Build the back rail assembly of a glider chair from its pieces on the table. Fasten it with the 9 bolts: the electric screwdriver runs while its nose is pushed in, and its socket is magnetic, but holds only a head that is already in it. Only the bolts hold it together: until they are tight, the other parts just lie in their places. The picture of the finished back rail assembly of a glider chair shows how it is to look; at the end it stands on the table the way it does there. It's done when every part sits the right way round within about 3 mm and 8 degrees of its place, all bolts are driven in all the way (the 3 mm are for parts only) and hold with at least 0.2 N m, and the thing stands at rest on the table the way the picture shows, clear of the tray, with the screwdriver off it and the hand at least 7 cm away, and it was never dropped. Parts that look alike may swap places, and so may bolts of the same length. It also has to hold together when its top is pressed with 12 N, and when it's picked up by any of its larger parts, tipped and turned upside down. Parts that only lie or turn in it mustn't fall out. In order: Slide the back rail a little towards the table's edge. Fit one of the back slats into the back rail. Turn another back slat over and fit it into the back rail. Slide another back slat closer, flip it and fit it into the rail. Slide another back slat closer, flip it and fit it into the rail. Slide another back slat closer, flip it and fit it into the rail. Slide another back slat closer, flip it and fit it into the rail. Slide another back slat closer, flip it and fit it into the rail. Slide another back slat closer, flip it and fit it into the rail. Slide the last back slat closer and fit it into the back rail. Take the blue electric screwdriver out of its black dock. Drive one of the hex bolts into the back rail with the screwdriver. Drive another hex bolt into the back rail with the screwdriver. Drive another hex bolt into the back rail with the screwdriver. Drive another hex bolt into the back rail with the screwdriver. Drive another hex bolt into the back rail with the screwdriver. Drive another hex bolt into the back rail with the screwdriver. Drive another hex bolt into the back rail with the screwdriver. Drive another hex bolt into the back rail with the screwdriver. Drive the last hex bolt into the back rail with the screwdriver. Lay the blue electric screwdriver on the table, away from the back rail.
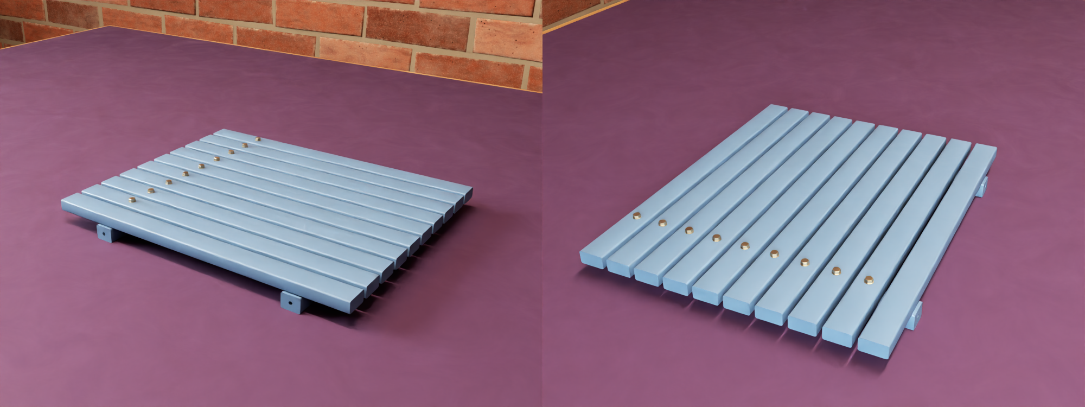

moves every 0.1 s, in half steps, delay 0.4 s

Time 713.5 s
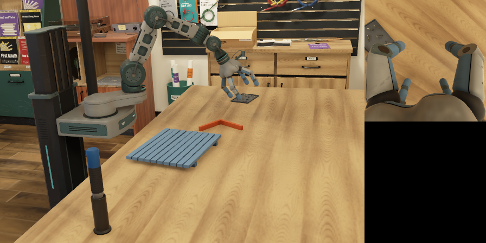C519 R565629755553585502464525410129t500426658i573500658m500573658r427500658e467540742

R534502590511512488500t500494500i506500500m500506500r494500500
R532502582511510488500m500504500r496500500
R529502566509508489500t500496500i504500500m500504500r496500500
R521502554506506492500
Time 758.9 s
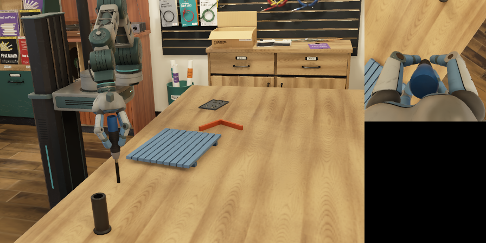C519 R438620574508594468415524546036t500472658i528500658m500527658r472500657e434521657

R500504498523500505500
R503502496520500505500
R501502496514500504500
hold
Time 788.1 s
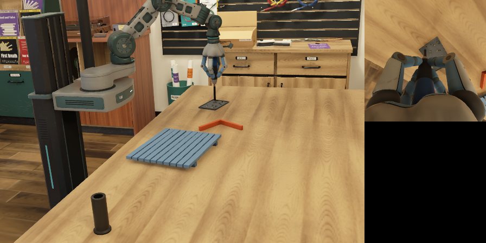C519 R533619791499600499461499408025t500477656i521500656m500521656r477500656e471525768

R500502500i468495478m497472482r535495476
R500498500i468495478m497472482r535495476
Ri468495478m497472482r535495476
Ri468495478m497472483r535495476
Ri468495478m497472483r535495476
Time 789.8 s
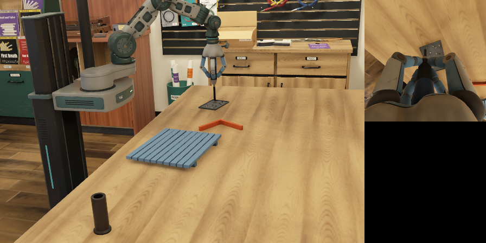C519 R532619791501600500493500400025t500477656i521500656m500521656r477500656e471523767

R493500498498432501500i468495479m497472483r535495476
R495500497501438502500i468495479m497472483r535495476
R495500497501446502500i468495479m497472483r535495476
R497500499500464500500i468495479m497472483r535495476
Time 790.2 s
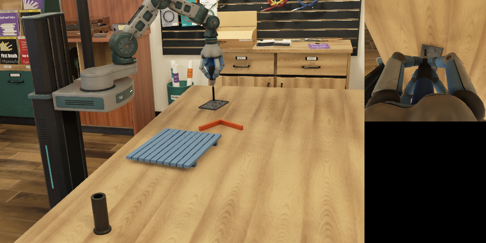C519 R530619790501600500545500410025t500477656i521500656m500521656r477500656e470521766

R498500501500484500500i468495479m497472483r535495476
R498500501i468495479m497472483r535495476
Ri468495479m497472483r535495476
Ri468495479m497472483r535495476
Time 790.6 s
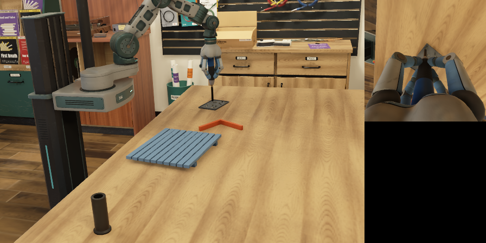C519 R529619790500600500580500440025t500477656i521500656m500521656r477500656e471520764

Ri468495479m497472483r535495476
Ri468495479m497472483r535495476
Ri468495479m497472483r535495476
Ri468495479m497472483r535495476
Ri468495479m497472483r535495476
Ri468495479m497472483r535495476
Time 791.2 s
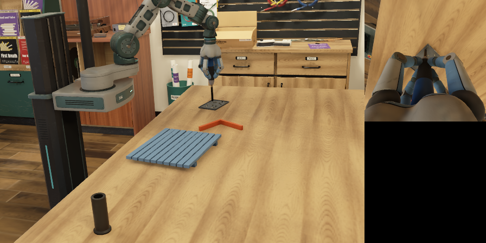C519 R529619790501600500584500445025t500477656i521500656m500521656r477500656e470520764

R500498500i468495479m497472483r535495476
R500494500i468495479m497472483r535495476
R500490500i468495479m497472483r535495476
R499486498i468495479m497472483r535495476
R497486490504502499500i468495479m497472483r535495476
R494490481511506496500i468495479m497472483r535495476
R490492470519512494500i468495478m497472483r535495475
R483492459527514491500t499521489i468495478m497472483r535495475
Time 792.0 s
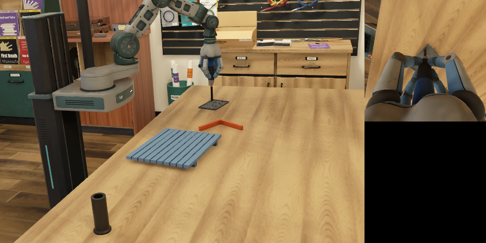C519 R529619790500600500584500445025t500477656i521500656m500521656r477500656e470520764

R479496448534518489500t499521489i468495478m497472483r535495475
R474502439542522488500t499521489i468495478m497472483r535495475e467470431
R470512432551526490500t499521489i468495478m497472483r535495475
R466522427560526489500t499521489i468495478m497472483r535495475
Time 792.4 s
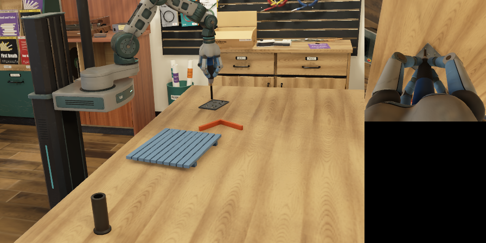C519 R528617787503600507581502442025t500477656i521500656m500521656r477500656e468516759

R467532424563526492500t499521489i468495478m497472483r535495475
R470540428563526494500t499521489i468495478m497472483r535495475
R473546442560522497500t499521489i468495479m497472483r535495476
R478546450554518497500t499521489i468495478m497472483r535495475
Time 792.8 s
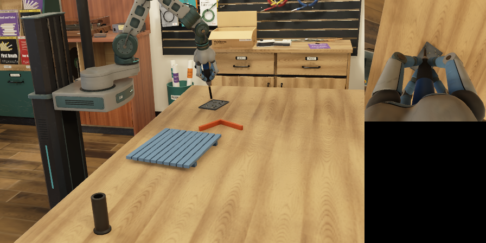C519 R523618776514593535572514432025t500477656i521500656m500521656r477500656e462510745

R483542461546512500500t499521489i468495479m497472483r535495475
R486538471538510500500t499521489i468495479m497472483r536495475
R489534478528508502500i469495479m497472483r535495475
R491528484521504501500i469495479m497472483r535495476
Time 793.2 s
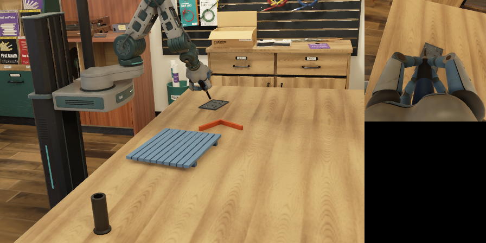C519 R517626763528569567561541432025t500478655i521500656m500521656r477500656e475518716

R494520487517502501500i469495479m497472483r535495476
R497514490513502500500i469495479m497472483r535495475
R496508493506502500500i469495479m497472483r536495475
R497506497504502501500i469495479m497472483r536495475
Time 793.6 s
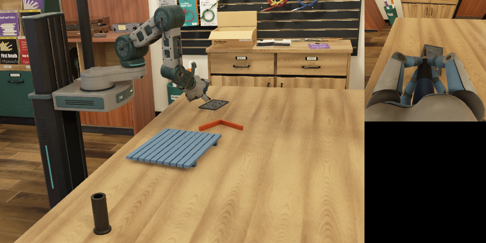C519 R514634757534548581556559442025t500478655i521500656m500521656r477500656e484539690

R499504496i469495479m497472483r535495476
Ri469495479m497472483r535495476
Rt499520489i469495479m497472483r535495475
Rt499520489i469495479m497472483r536495475
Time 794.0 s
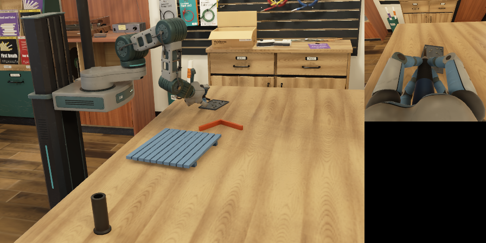C519 R514637755535540585555565447025t500478655i521500655m500521656r477500656e485549682

Rt499520489i469495479m497472483r535495475
Ri469495479m496472483r535495476
Rt499520490i469495480m496472483r535495476
Rt499520490i469495480m496472483r535495476
Ri469495479m496472483r536495475
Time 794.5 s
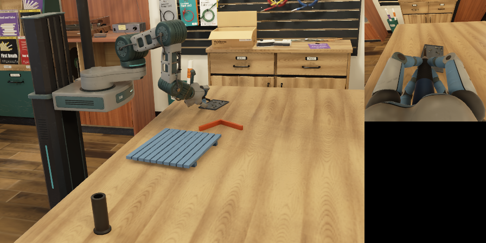C519 R513637754535539585554565447025t500478655i521500655m500521656r477500656e485550681

Ri469495479m496472483r536495475
Ri469495480m496472483r535495476
Ri469495480m496472483r535495476
Ri469495480m496472483r535495476
Ri469495479m496472483r536495475
Ri469495479m496472483r536495475
Rt499520490i469495480m496472483r535495476
Rt499520490i469495480m496472483r535495476
R502500506t499520490i469495480m496472483r535495476
R507502515i469495480m496472483r536495475
R511504520t499520490i469495480m496472483r536495475
R511506520t499520490i469495480m496472483r536495476
R510506518t499520490i469495480m496472483r535495476
R507504515t499520490i469495480m496472483r535495476
R506504511t499520490i469495480m496472483r536495476
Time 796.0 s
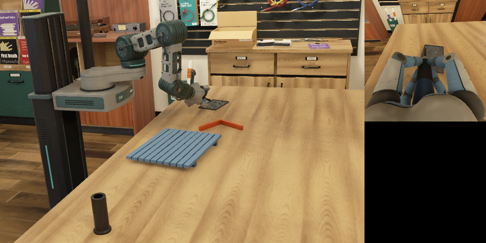C519 R514638756535539585554566447025t500478655i521500655m500521656r477500656e486551683

R504506505t499520490i469495480m496472483r536495475
R504506505t499520490i469495480m496472483r536495475
R502504506t499520490i469495480m496472483r535495476
R502502506t499520490i469495480m496472483r535495476
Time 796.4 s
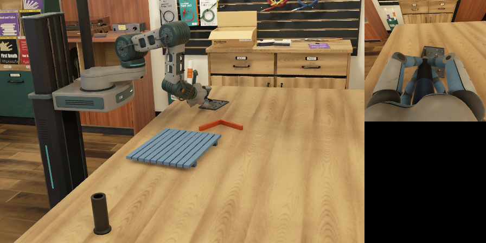C519 R516639760535539585554566448025t500478655i521500655m500521656r477500656e488552686

R502500506t499520490i469495480m496472483r536495475
R501500508t499520490i469495480m496472483r536495475
R497500509t499520490i469495480m496472483r536495475
R494498508t499520490i469495480m496472483r536495475
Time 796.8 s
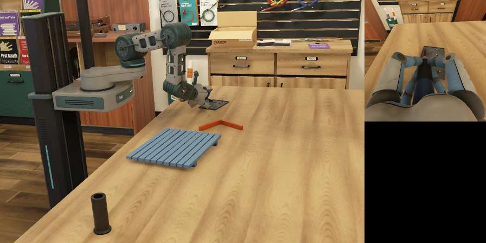C519 R517641761535539585554565447025t500478655i521500655m500521656r477500656e489554688

R496498506t499520490i469495480m496472483r536495475
R497500505t499520490i469495480m496472483r536495475
Rt499520490i469495480m496472483r536495475
Rt499520490i469495480m496472483r536495475
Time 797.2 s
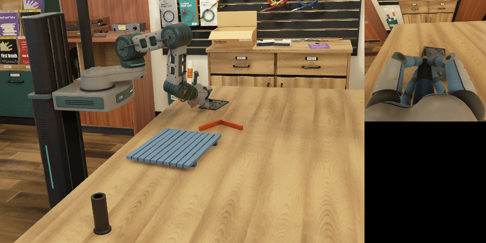C519 R517641763535539585554566448025t500478655i521500655m500521656r477500656e490554689

Rt499520490i469495480m496472483r536495475
Rt499520490i470495480m496472483r536495475
R499498503497498499500t499520490i470495480m496472483r536495475
R499498503495496491500i470495480m496472482r536495475
R501500502492492482500i470495480m496472482r536495475
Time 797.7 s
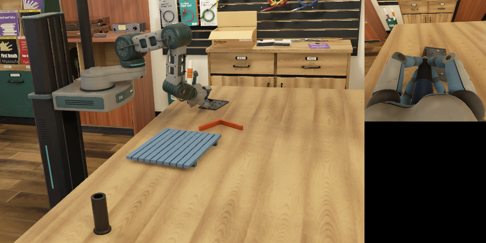C519 R517641763536539585554565447025t500478655i521500655m500521656r477500656e490554689

R501500502489486472500i470495480m496472482r535495475e494500508
R501498502484482465500t499520490i470495481m496472483r535495476
R499498503480478458500t499520490i470495481m496472483r535495476
R499496503479478454500t499520490i470495481m496472483r536495475
R501500502480476452500t499520490i470495481m496472483r536495475
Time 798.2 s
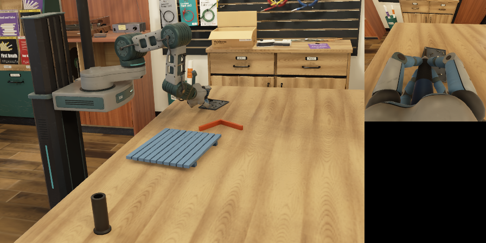C519 R517641763536539585560560447025t500478655i521500655m500521656r477500656e490554689

R501500502480476452500t499520490i470495481m496472483r536495475
R501498502480476452500t499520490i470495481m496472483r535495476
R499498504478478452500t499520490i470495481m496472483r535495476
R499498504478478450500t499520490i470495481m496472483r535495476
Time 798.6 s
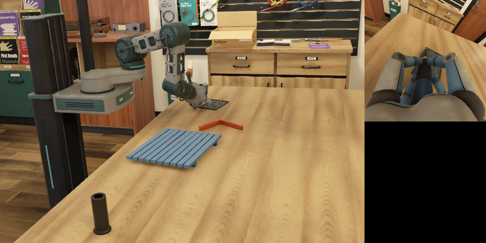C519 R516641763536539585581533451025t500478656i521500655m500521656r477500656e488553691

R499498503480476450500t499520489i470495481m496472483r536495475
R499498503480476452500t499520489i470495481m496472483r536495475e491500511
R499498503480476452500t499521489i470495481m496472483r535495475
R497498505478476452500t499520489i470495481m496472483r535495475
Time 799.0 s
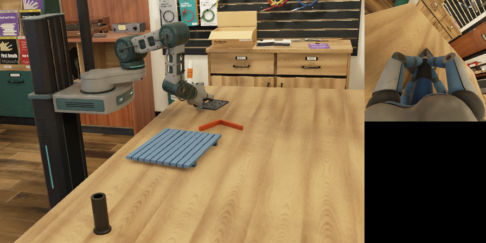C519 R517640764536539585593495463025t500478656i521500655m500521656r477500656e488553691

R499496504478476452500t499521489i470495481m496472483r535495475
R499500503480476452500i470495481m496472483r535495476
R499500503480476452500t499521489i470495481m496472483r535495476
R499500503481478454500t499521489i470495481m496472483r535495476
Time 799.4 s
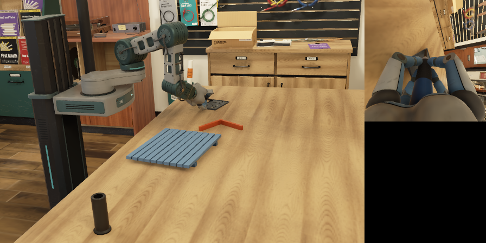C519 R516640764536539585589458482025t500477656i521500655m500521656r477500656e486553692

R499498503482480457500t499521489i470495481m496472483r535495476
R499498503484484465500t499521489i470495481m496472483r535495476
R499500503487486473500t499521489i470495481m496472483r535495476
R501496502492490482500t499521489i470495481m496472483r535495476
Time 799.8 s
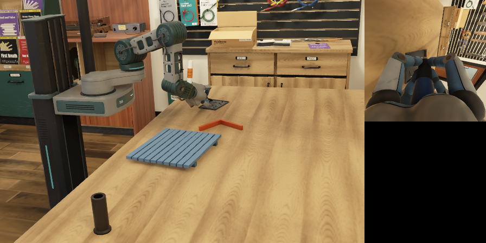C519 R516640764535539585570428504025t500478656i521500655m500521656r477500656e485553693

R504490501494492489500t499521489i470495481m496472483r535495476
R506484498494496494500t499521489i470495480m496472483r535495475
R505478496491498499500t499521489i470495480m496472483r536495475
R503472497488498502500t499521489i470495480m496472483r536495475
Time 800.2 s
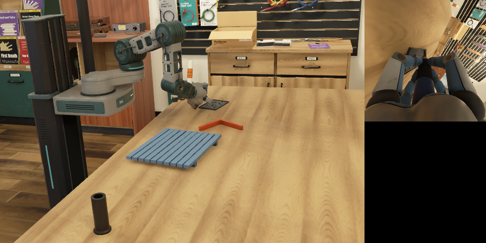C519 R516640764536539585547414520025t500478656i521500656m500521656r477500655e484552694

R506468500484498503500t499521489i470495480m496472483r536495475
R509462503478498505500t499521489i470495480m496472483r535495475
R513456506475498508500t499521489i470495480m496472483r535495475
R513454508473496509500t499521489i470495480m496472483r535495475e467414580
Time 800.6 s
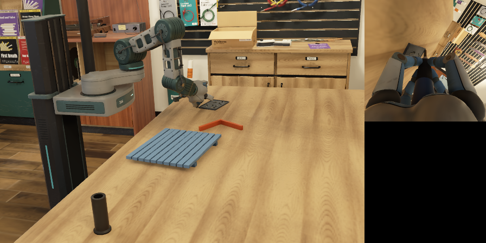C519 R517637764535542584541413526025t500478656i521500656m500521656r477500656e483548697

R513456508473496507500t499521489i470495481m496472483r536495475
R513462506477498505500t499521489i470495481m496472483r536495475
R510472505483500506500t499521489i470495481m496472483r536495475
R508480504489500504500t499521489i470495480m496472483r535495475
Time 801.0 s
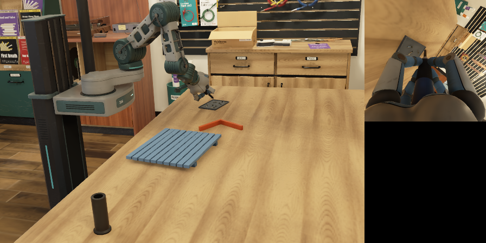C519 R519630764532555577544419539025t500478656i521500656m500521656r477500655e477532709

R504486501t499521489i470495480m496472483r535495475
R500492500497498499500t499521489i470495481m496472483r536495475
R500496500t499521489i470494481m496472483r536495475
R500498500500500500500t499521489i470494481m496472483r536495475
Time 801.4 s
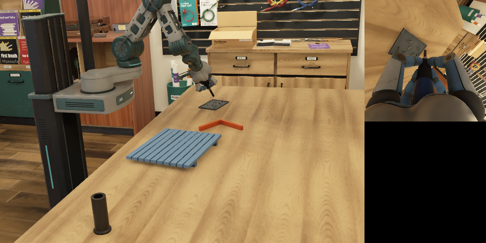C519 R521623765527569567547429553025t500478656i521500656m500521656r477500656e470519722

Rt499521489i470494480m496472483r536495475
Rt499521489i470494480m496472483r536495475
Rt499521489i470494480m496472483r535495475
Rt499521489i470494480m496472483r535495475
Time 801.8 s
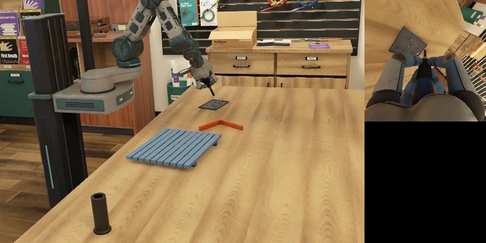C519 R522621765527571566547431555025t500478656i521500656m500521656r477500656e468518725

Rt499521489i470494481m496472483r536495475
Rt499521489i470494481m496472483r536495475
Rt499521489i470494481m495472483r536495475
Rt499521489i470494480m495472483r535495475
Rt499521489i470494480m495472483r535495475
Rt499521489i470494481m495472483r536495475
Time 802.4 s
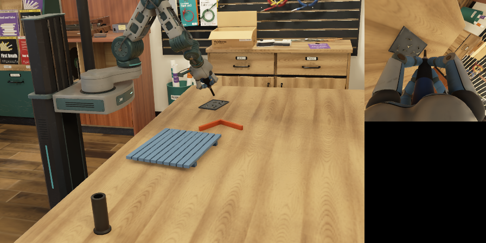C519 R522621765527570566547431555025t500478656i521500656m500521656r477500656e469518725

Rt499521489i470494481m495472483r536495475
Rt499521489i470494481m495472483r536495475
Rt499521489i470494480m495472483r535495475
Rt499521489i470494480m495472483r535495475
Rt499521489i470494481m495472483r536495475
Rt499521489i470494481m495472483r536495475
Rt499521489i470494481m495472483r536495475
Rt499521489i470494480m495472483r535495475
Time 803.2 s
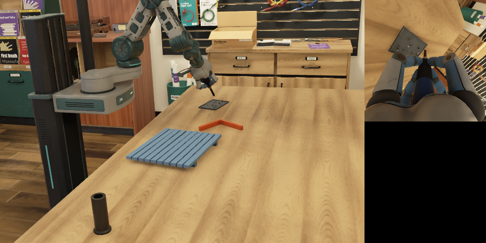C519 R522621765527570566547431555025t500478656i521500656m500521656r477500655e469518725

Rt499521489i470494480m495472483r535495475
Rt499521489i470494481m495472483r536495475
Rt499521489i470494481m495472483r536495475
Rt499521489i470494481m495472483r536495475
Rt499521489i470494481m495472483r535495476
Rt499521489i470494481m495472483r535495476
Rt499521489i470494481m495472483r536495475
Rt499521489i470494481m495472483r536495475
Rt499521489i470494481m495472483r536495475
Rt499521489i470494481m495472483r535495476
Rt499521489i470494481m495472483r535495476
Rt499521489i470494481m495472483r536495475
Rt499521489i470494481m495473483r536495475
Rt499521489i470494481m495473483r536495475
Rt499521489i470494481m495473484r535495476
Rt499521489i470494481m495472484r535495476
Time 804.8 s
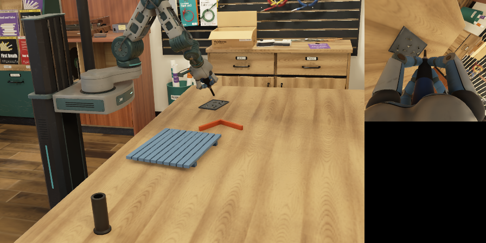C519 R522621765527570566547431555025t500478656i521500656m500521656r477500656e469518725

Rt499521489i470494481m495472483r536495475
Rt499521489i470494481m495472483r536495475
Rt499521489i470494481m495472483r536495475
Rt499521489i470494481m495472483r536495475
Rt499521489i470494481m495472483r535495475
Rt499521489i470494481m495472483r535495476
Rt499521489i470494481m495472483r536495475
Rt499521489i470494481m495472483r536495475
Rt499521489i470494481m495472483r536495475
Rt499521489i470494481m495472483r535495476
Rt499521489i470494481m495472483r535495476
Rt499521489i470494481m495472483r536495475
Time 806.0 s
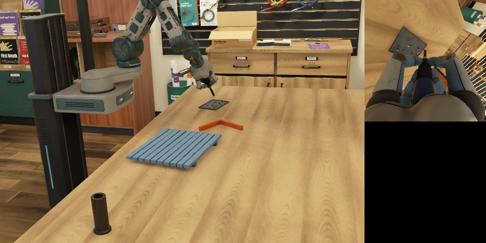C519 R522621765527570566547431555025t500478656i521500656m500521656r477500656e469518725

Rt499521489i470494481m495472483r536495475
Rt499521489i470494481m495472483r536495475
Rt499521489i470494481m495472483r535495476
Rt499521489i470494481m495472483r535495476
Rt499521489i470494481m495472483r536495475
Rt499521489i470494481m495472483r536495475
Rt499521489i470494481m495472483r536495475
Rt499521489i470494481m495472483r535495476
Rt499521489i470494481m495472483r535495476
Rt499521489i470494481m495472483r536495475
Rt499521489i470494481m495472483r536495475
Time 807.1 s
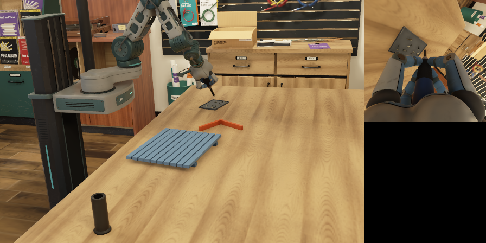C519 R522621765527570566547431555025t500478656i521500656m500521656r477500656e469518725

Rt499521489i470494481m495472483r536495475
Rt499521489i470494481m495472483r535495476
Rt499521489i470494481m495472483r535495476
Rt499521489i470494481m495472483r536495475
Rt499521489i470494481m495472483r536495475
Rt499521489i470494481m495472483r536495475
Rt499521489i470494481m495472483r535495476
Rt499521489i470494481m495472483r535495476
Rt499521489i470494481m495472483r536495475
Rt499521489i470494481m495472483r536495475
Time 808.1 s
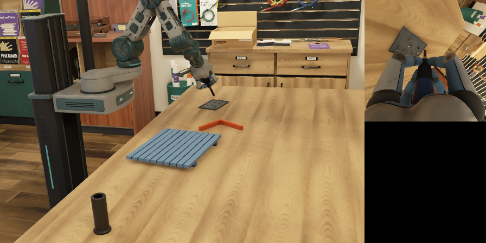C519 R522621765527570566547431555025t500478656i521500656m500521656r477500656e469518725

Rt499521489i470494481m495472483r536495475
Rt499521489i470494481m495472483r535495476
Rt499521489i470494481m495472483r535495476
Rt499521489i470494481m495472483r536495476
Rt499521489i470494481m495472483r536495475
Rt499521489i470494481m495472483r536495475
Rt499521489i470494481m495472483r535495476
Rt499521489i470494481m495472483r535495476
Rt499521489i470494481m495472483r536495476
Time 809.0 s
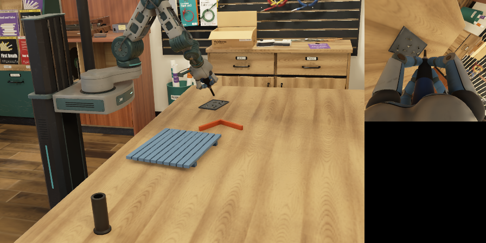C519 R522621765527570566547431555025t500478656i521500656m500521656r477500656e469518725

Rt499521489i470494481m495472483r536495475
Rt499521489i470494481m495472483r536495475
Rt499521489i470494481m495472483r535495476
R496496495498500501500t499521489i470494481m495472483r535495476
R492492488496498499500t499521489i470494481m495472483r535495476
R488486476491494499500t499521489i470494481m495472483r536495475
R484478465487492498500t499521489i470494481m495472483r536495475
R479472454482490497500t499521489i470494481m495472483r536495476
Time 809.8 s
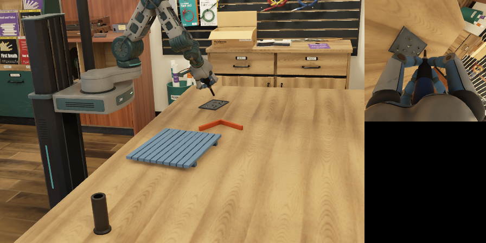C519 R522621765527571566547431555025t500478656i521500656m500521656r477500656e469518725

R473466443480486496500t499521489i470494481m495472483r535494476
R470462432476484497500t499521489i470494481m495472483r535494476
R464462421472480498500t499521489i470494481m495472483r536495475
R460464414468478500500t499521489i470494481m495472483r536495475
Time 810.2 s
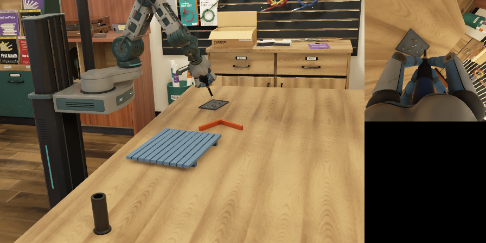C519 R519618760525575561544435562025t500478656i521500656m500521656r478500656e464515725

R458466409466476500500t499521489i470494481m495472483r536495475
R455470407466474500500t499521489i470494481m495472483r535494476
R455474407467472502500t499521489i470494481m495472483r536494476
R456478409468472504500t499521489i470494481m495472483r536495475
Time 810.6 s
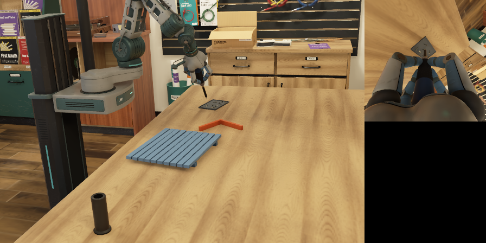C519 R512611745520585549534447578025t500478656i521500656m500521656r478500655e453509728

R458482409466470505500t499521489i470494481m495472483r536495475
R455486407466470507500t499521489i470494481m495472483r536495475
R455490407467470509500t499521489i470494481m495472483r536495475
R457496407468470510500t499521489i470494481m495472483r536495475e497500509
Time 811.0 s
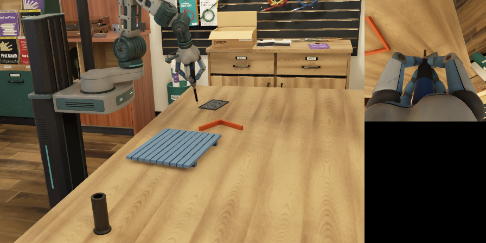C519 R503605725512594531518467593025t500478656i521500656m500521656r478500656e443506732

R457500407468470512500t499521489i470494481m495472483r536495475
R459504412471472514500t499521489i470494481m495472483r536495475
R463508419473474513500t499521489i470494481m495472483r536495475
R468510433476478512500t499521489i470494481m495472483r536495475
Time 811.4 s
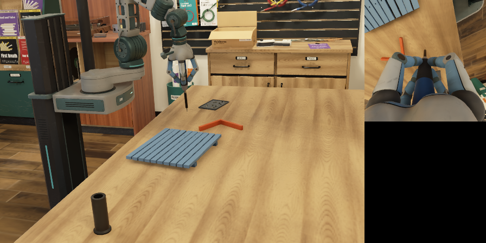C519 R493603705504599511497489599025t500478656i521500656m500521656r478500655e438505734

R472510446482482510500t499521489i470494481m495472483r536495475
R478510457486486509500t499521489i470494481m495472483r536495475
R484510465488488508500t499521489i470494481m495472483r536495475
R490506476491492505500t499521489i470494481m495472483r536495475
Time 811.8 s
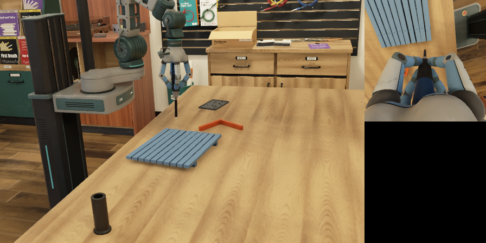C519 R485605687495600492478507597025t500478656i521500656m500521656r478500655e439505734

R493504483494496502500t499521489i470494481m495472483r536495475
R494504489496496501500t499521489i470494481m495472483r536495475
R496502493497498503500t499521489i470494481m495472483r536495475
R497500497t499521489i470494481m495472483r536495475
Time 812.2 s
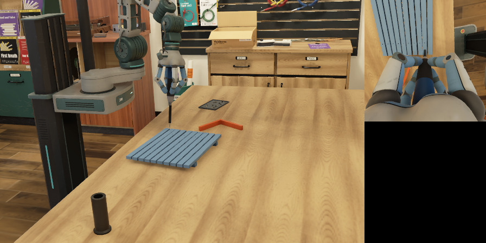C519 R481607679491598482468514594025t500478656i521500656m500521656r478500655e441505731

Rt499521489i470494481m495472483r536495475
Rt499521489i470494481m495472483r536495475
R500498500t499521489i470494481m495472483r536495475
Rt499521489i470494481m495472483r536495475
